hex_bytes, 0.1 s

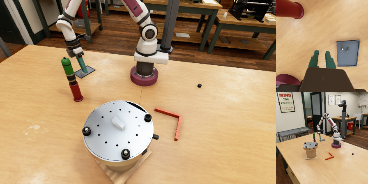R -275 472 658, 15 99 -1, -66 11 74, 18. Camera 552, 3 69 72, 100 -5 0

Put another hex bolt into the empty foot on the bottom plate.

7F38B88757A484E783C6E
